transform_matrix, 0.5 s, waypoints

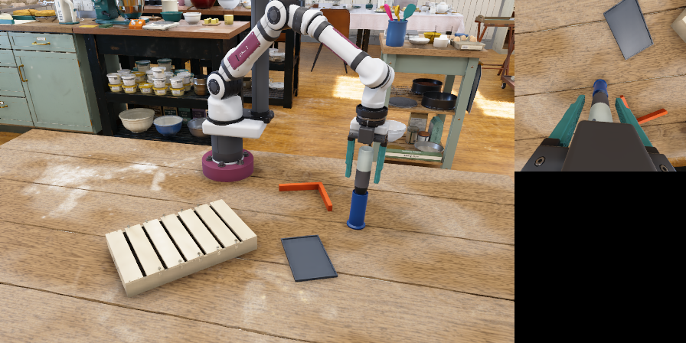R 231 418 915, 1 0 -100, -22 -97 0, 58. Camera 1113 360 1376, -86 -20 -47, -23 97 0
matrix: 0.975 -0.224 0.011 0.231 -0.224 -0.975 -0.001 0.418 0.011 -0.002 -1.000 0.915; gripper: 0.058

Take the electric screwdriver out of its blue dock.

matrix: 0.975 -0.221 0.002 0.221 -0.221 -0.975 0.000 0.420 0.001 -0.001 -1.000 0.914
